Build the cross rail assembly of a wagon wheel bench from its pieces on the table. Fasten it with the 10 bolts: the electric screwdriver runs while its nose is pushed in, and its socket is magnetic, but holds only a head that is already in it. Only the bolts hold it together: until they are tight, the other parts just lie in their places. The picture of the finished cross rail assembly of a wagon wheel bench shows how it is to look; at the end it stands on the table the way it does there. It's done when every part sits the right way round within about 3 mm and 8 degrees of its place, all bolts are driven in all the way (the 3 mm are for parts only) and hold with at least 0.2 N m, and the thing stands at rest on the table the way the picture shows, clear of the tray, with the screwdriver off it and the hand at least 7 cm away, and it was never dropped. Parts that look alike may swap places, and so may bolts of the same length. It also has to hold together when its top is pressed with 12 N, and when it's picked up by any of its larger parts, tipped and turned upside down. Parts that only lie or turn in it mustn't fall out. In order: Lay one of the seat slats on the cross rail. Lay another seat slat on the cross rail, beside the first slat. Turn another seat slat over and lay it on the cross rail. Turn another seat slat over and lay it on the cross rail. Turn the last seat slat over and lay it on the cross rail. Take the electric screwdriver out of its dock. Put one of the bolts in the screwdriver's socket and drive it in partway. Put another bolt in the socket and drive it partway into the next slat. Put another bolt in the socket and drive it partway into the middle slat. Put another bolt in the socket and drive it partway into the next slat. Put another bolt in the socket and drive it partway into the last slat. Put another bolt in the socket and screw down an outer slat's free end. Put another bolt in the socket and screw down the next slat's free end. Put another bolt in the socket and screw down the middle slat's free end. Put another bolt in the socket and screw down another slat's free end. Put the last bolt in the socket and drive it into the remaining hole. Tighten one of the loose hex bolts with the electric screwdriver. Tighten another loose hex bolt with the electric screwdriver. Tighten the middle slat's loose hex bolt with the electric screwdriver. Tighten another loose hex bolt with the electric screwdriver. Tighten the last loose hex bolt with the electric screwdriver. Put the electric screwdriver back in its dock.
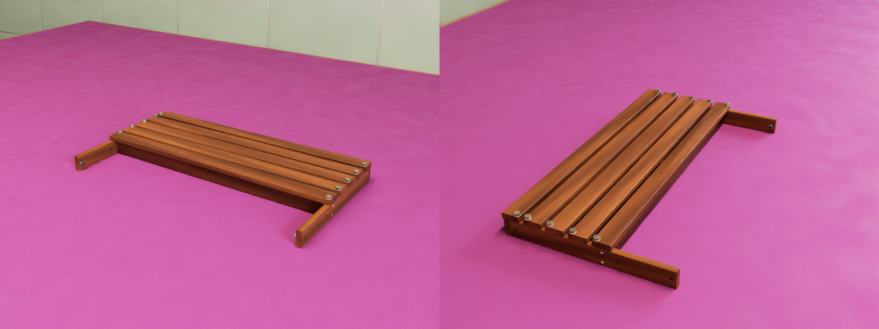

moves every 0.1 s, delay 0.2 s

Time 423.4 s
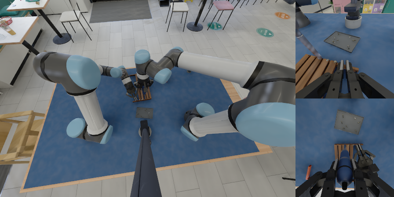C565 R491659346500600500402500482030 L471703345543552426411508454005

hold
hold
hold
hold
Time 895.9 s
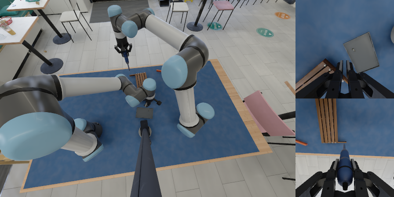C565 R453645417500600500402500482030 L501691330501600500454500411008

L496506493500484500500
L497507491500483500500
L497508491500482500500
L497509491500482500500
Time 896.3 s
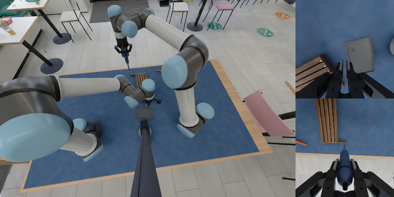C565 R453645417500600500402500482030 L499693328501600500476500403008

L496510490500482500500
L496510491500482500500
L497509492500483500500
L498510492500484500500
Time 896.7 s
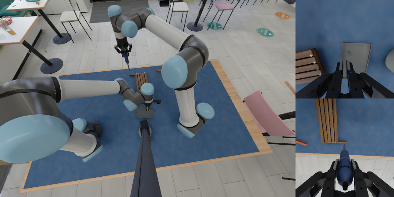C565 R453644417500600500402500482030 L498697324501600500503500400008

L499509493500487500500
L498508494500490500500
L499507496500493500500
L500507498500496500500
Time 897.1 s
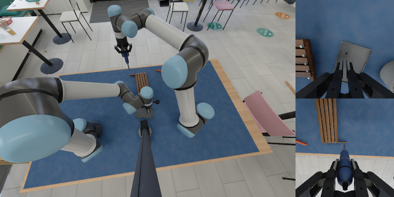C565 R453644417500600500402500482030 L497701320500600500525500403008

hold
hold
hold
L500500500
